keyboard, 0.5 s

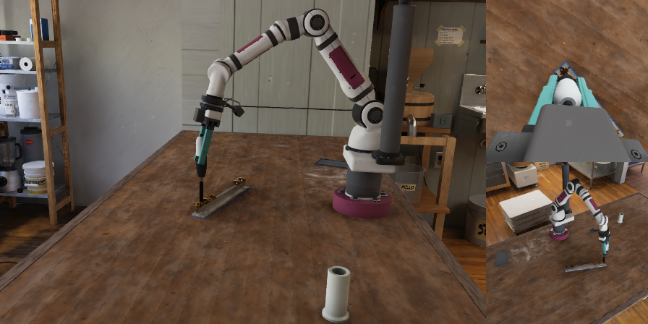R -112 306 1204, -22 97 -11, -35 3 94, 30. Camera 470, 1 25 97, 100 -2 0

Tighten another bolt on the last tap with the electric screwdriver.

> f6 s1 x9
